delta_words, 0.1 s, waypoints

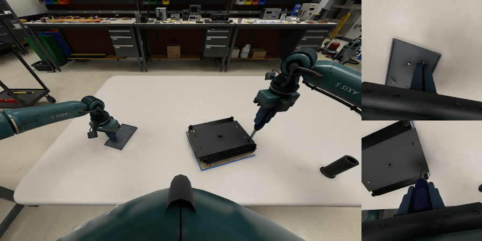R 305 336 340, 0 100 0, 99 0 17, 29. L -334 512 387, 0 100 0, -98 0 20, 2. Base. Head 0 45. Camera 1288, 0 71 71, 100 0 0

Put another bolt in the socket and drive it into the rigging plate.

R down 6 tipaway 0 close 29 L up 10 tipaway 0 open 3 B500499501 E501500
